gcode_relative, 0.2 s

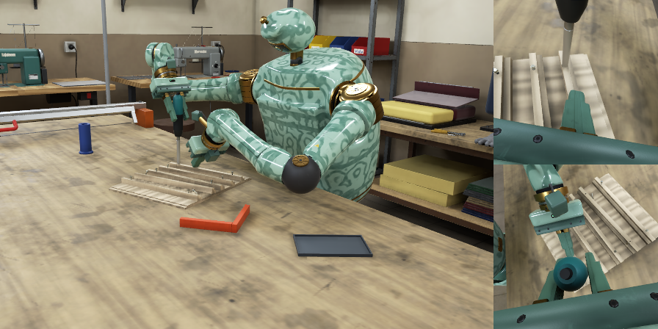R 487 -160 172, 0 57 -82, 100 0 0, 29. L 461 -111 37, 0 -72 -69, -100 1 -1, 0. Base. Camera 1206 1175 439, -57 -78 -26, -81 58 2

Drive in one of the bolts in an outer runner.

T1 G91 G1 X-0.5 Y-1.0 Z-0.5 A0.0 B0.0 C0.0 S1.2
